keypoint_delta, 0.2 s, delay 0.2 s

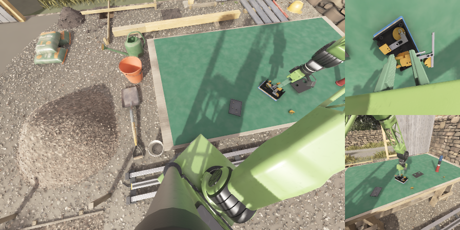R 711 638 454, -10 99 -1, -89 -10 -44, 31. Base. Camera 713, 0 93 36, 100 0 0

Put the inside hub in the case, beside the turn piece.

R526533542473497473535502492
